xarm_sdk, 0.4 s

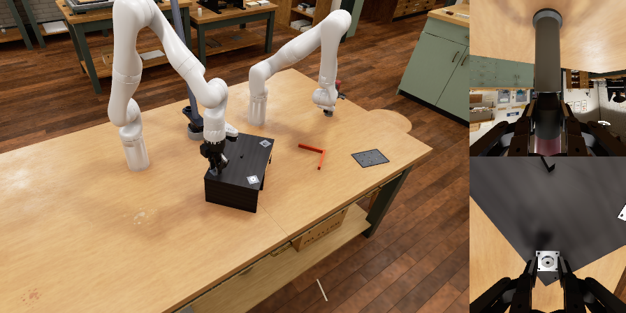R 405 -125 166, 0 0 -100, 99 13 0, 31. L 223 716 142, -44 82 -38, -88 -47 0, 35. Camera 1112 -519 932, -62 42 -66, 54 84 2
right.set_servo_cartesian([404.5, -125.1, 165.5, -179.9, -0.2, 97.6])
right.set_gripper_position(313)
left.set_servo_cartesian([222.9, 715.7, 142.2, 179.4, 68.0, -62.3])
left.set_gripper_position(353)

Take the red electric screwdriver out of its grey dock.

right.set_servo_cartesian([404.5, -125.3, 173.7, -180.0, -0.2, 97.6])
left.set_servo_cartesian([223.8, 716.1, 147.2, 179.8, 68.0, -62.0])
left.set_gripper_position(255)
